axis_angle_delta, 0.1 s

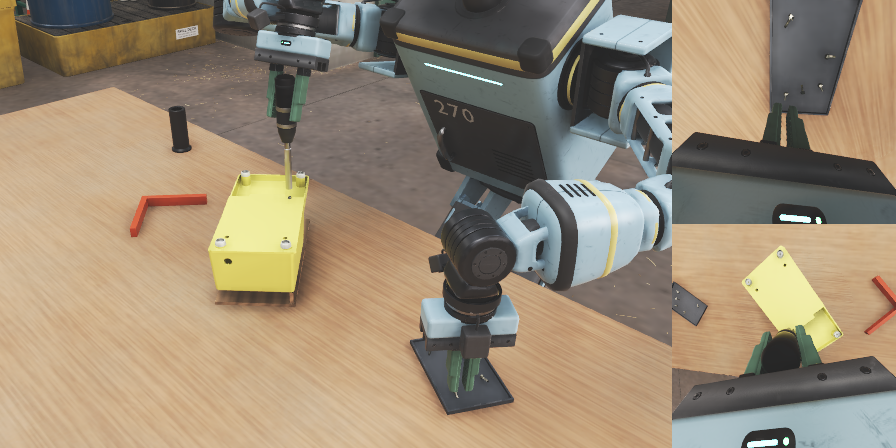R 509 -109 273, 33 11 -94, 31 -95 0, 32. L 592 328 42, -1 0 -100, -76 65 0, 9. Base. Camera 1160 668 656, -61 -61 -51, -71 70 0

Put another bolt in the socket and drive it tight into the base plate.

right position: -0.1 0.0 0.1; rotation: 0.15 0.46 0.88 0.1; gripper: 0.0
left position: 0.0 0.0 0.0; rotation: -0.05 -0.19 0.98 0.1; gripper: 0.9
base: 0.0 0.0 0.0
